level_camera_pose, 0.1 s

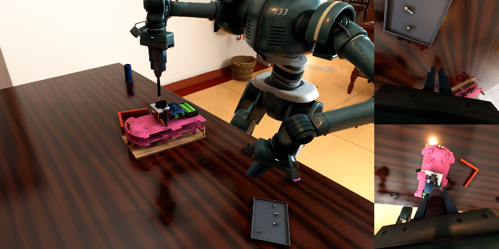R -101 350 984, 0 100 -1, -85 0 53, 31. L 194 566 668, -42 88 23, -91 -42 -2, 9. Base. Camera 634, 0 51 86, 100 0 0
R475588496500600499415500553031 L549642417458588523409458498009 B500500500

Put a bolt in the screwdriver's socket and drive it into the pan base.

R475587496500600499415500553000 L551643412468593519408474471010
